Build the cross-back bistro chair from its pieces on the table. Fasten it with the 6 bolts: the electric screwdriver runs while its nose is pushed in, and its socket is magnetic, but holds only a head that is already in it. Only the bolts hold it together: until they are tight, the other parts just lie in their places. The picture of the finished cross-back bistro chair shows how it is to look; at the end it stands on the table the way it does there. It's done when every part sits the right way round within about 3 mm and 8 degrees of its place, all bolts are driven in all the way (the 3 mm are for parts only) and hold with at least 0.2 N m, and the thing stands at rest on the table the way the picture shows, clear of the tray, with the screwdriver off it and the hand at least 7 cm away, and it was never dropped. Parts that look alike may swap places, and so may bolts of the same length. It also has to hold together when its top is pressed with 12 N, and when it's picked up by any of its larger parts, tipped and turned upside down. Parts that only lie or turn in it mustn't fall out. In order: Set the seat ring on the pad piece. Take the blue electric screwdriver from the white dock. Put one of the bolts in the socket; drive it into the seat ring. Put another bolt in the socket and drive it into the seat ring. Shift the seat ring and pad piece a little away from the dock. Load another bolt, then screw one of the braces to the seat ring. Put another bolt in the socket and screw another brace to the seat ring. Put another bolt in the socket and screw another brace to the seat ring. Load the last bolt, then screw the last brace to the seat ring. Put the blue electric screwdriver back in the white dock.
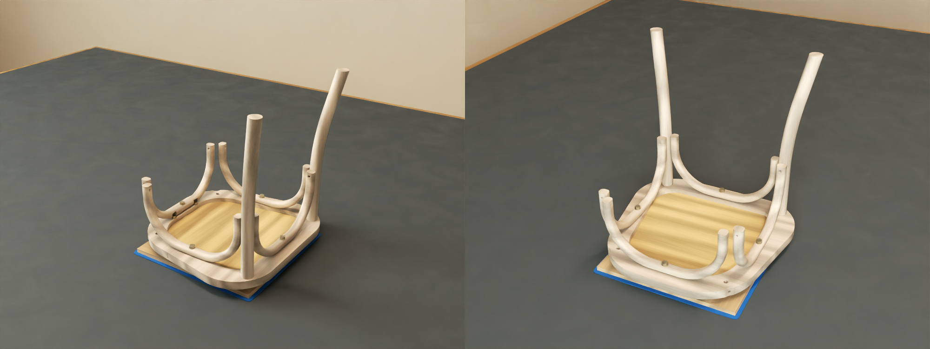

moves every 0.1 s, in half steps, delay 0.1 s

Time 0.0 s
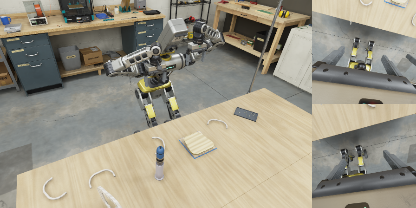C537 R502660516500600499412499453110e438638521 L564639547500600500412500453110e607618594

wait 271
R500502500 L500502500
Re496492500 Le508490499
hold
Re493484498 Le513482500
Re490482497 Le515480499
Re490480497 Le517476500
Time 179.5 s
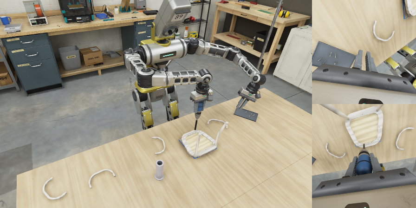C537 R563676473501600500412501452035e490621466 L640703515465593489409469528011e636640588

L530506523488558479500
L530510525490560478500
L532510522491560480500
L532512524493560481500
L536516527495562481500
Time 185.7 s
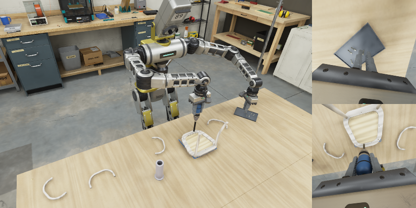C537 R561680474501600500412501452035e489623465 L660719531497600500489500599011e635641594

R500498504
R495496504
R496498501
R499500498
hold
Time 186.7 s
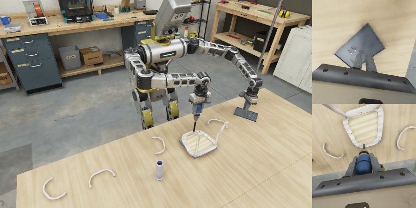C537 R562681474500600500412500452035e490623466 L660719531497600500489500599011e635641594

R498500501
R498502501
R500504500
R500506500
R500506500
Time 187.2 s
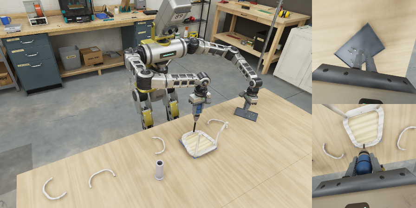C537 R562681474500600500412500452035e489624466 L660719531497600500489500599011e635641594

R500506500
R500508500
R501512502
R501514502
R501514502
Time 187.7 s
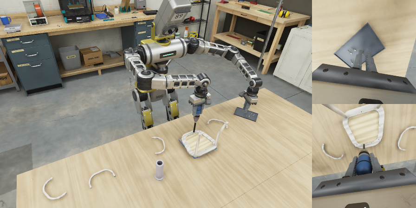C537 R562683474500600500412500452035e490625466 L660719531497600500489500599011e635641594

hold
hold
hold
R498512501
hold
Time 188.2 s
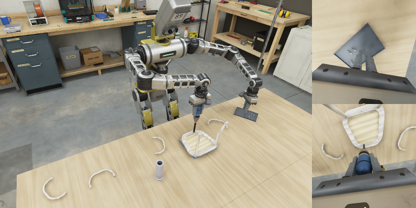C537 R562683474500600499412500452035e490625466 L660719531497600500489500599011e635641594

R498512501
hold
R498512501
hold
hold
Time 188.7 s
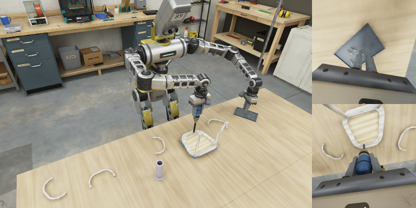C537 R562683474500600499412500452035e490625466 L660719531497600500489500599011e635641594

hold
R498512501
hold
R498514501
hold
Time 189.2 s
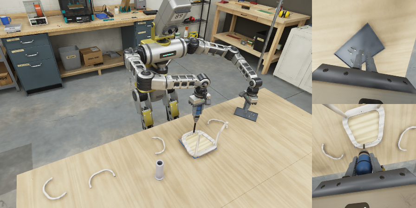C537 R562683474501600499412500452035e490625466 L660719531497600500489500599011e635641594

R497514499
hold
hold
R498514501
hold
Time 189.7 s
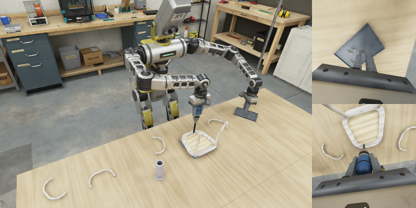C537 R562684474501600500412500452035e490625466 L660719531497600500489500599011e635641594

hold
R501514502
hold
hold
R498512501
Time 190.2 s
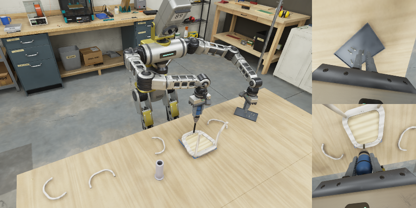C537 R562684474500600499412500452035e490625466 L660719531497600500489500599011e635641594

hold
R498512501
hold
R500512500
hold
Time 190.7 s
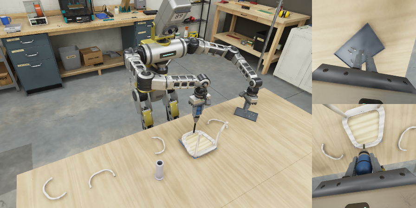C537 R562684474500600499412500452035e490625466 L660719531497600500489500599011e635641594

hold
hold
R500512500
R499514498
hold
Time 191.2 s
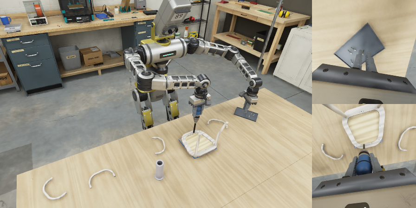C537 R562684474500600500412500452035e490626466 L660719531497600500489500599011e635641594

R498512501
hold
R498512501
R498512501
hold
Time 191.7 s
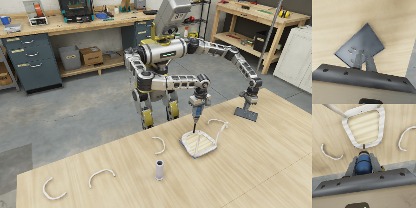C537 R562684474500600500412500452035e490626466 L660719531497600500489500599011e635641594

R499512503
hold
hold
R500512500
hold
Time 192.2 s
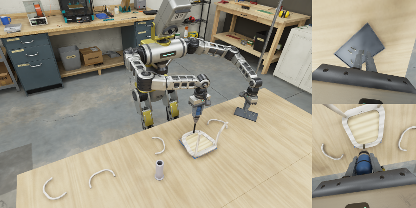C537 R562684474500600499412500452035e490626466 L660719531497600500489500599011e635641594

hold
R498512501
hold
hold
R498512501
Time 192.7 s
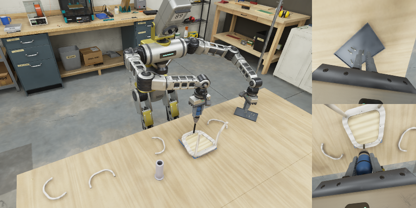C537 R562685474500600500413500452035e490626466 L660719531497600500489500599011e635641594

hold
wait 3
R501506502501494502500
R501500502501486502500
R501498502501488502500
R501496502
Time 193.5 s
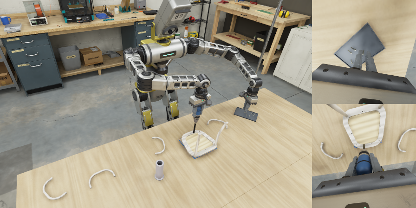C537 R562684474500600499415500448035e490626466 L660719531497600500489500599011e635641594

R501494502
R501492502
R501490502e497488499
R498486501
hold
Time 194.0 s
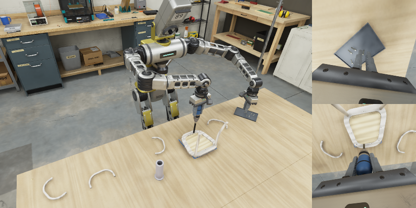C537 R562683474500600499416499446035e491624466 L660719531497600500489500599011e635641594

R500500500500500500500
hold
hold
hold
hold
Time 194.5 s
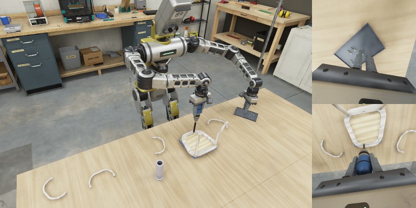C537 R562682474500600500416499446035e491624466 L660719531497600500489500599011e635640594

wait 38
L500502500
L500508500
L500516500
L503522501
L503524501
L500520500
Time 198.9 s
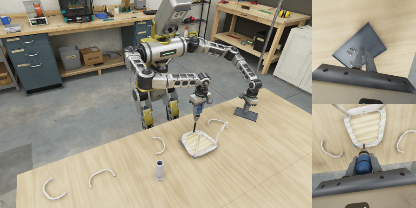C537 R562682474500600500416499446035e491624466 L661722531497600500488500599011e635641593

L499514498
L500506500
L500502500
hold
L500502500500500500497
L500502500500502500509
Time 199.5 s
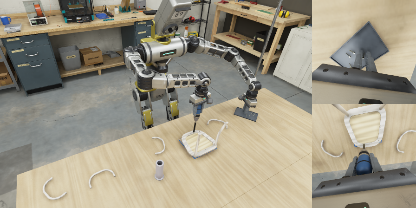C537 R562682474500600500416499446035e491624466 L660725531497600500489500599011e635643592

hold
L501502502500500500497
hold
L500502500500500500497
hold
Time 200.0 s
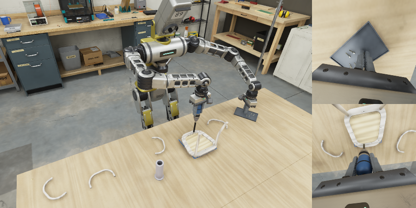C537 R562682474500600500416499446035e491624466 L661725531497600499489500599002e635642592

hold
hold
hold
L500502500500500500509
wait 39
R500494500 L498490501
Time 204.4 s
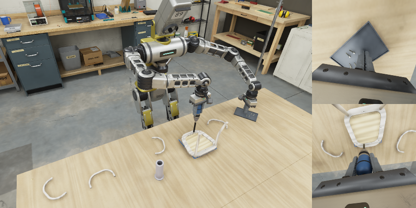C537 R562682474500600500416499446035e491624466 L661725531497600500489500599002e635643592

R500488500499500498500 L494476500501498502500
R500474506499502496500 L476464492501484504500
R501460515499504492500 L453460483503468509500
R506448540496508478500 L443468478507454512500
R510444567494514462500 L445476478509444514500
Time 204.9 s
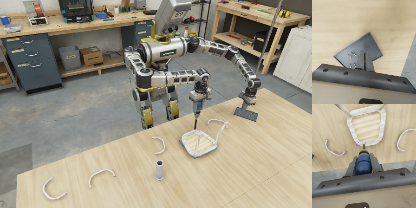C537 R562676476505600499415503448035e489622465 L654717528492600501473497596002e635640593

R510446586494520449500 L449482478512440515500
R508448591496522442500 L453484481512440515500
R509452595497520446500 L455488487514440514500
R513462593500516453500 L455490487516440515500e500498483
R516484562502510471500 L457492488520440514500
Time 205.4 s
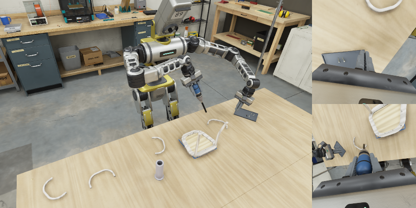C537 R565662500549586489418542462035e479619463 L640713523478597504428481567002e635641589

R515510522502504489500 L459488487522440513500
R509516501 L458488485522442513500
L460490485524442513500
L458492485526444512500
L460494485528444511500
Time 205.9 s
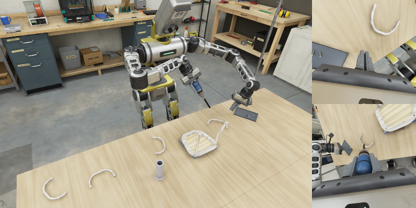C537 R567663505557582489421550465035e482622463 L629710519463593507409462514002e635642584

L460492485528444511500
L460490483529446511500
L460490485531448510500
L460490485533448509500e497500480
L460488485535448508500
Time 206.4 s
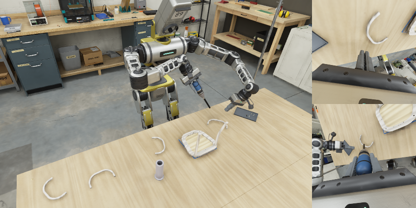C537 R567663505557582489421550465035e482622463 L619708515449586510420457458002e633645579

L460486483537448508500
L458486484539450509500
L453486483539452509500
L449486483541452508500
L446486481541454508500
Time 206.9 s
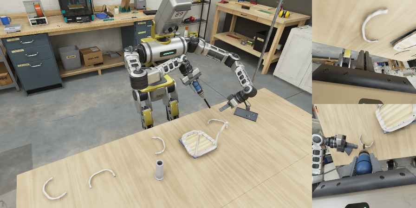C537 R567663505557582489421550465035e482622463 L607704510437577513453476415002e632645573

L440484477538460505500
L432482472531468503500e492498471
L444486476518482504500
L465494485
L483498494
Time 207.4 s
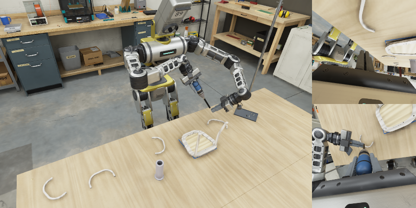C537 R567663505557582489421550465035e482622463 L592701504430570514480500402002e630646567

L495498498500500500500
hold
hold
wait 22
L500496496
L501490491
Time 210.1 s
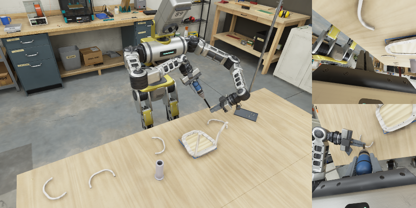C537 R567663505557582489421550465035e482622463 L591700503430570514480500402002e630646566

L498484490
L498484490
L497488492
L497492497
hold
